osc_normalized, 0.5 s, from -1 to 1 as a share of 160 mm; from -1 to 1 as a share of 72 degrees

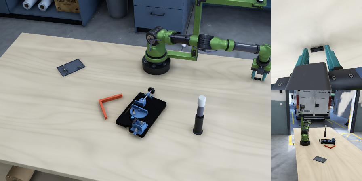R 9 580 26, -20 2 -98, -12 -99 0, 45. Camera 1487 334 1287, -68 -22 -70, -26 97 -5

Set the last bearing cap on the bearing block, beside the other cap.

[-0.013, 0.001, -0.059, 0.000, 0.000, 0.000, 0.03]
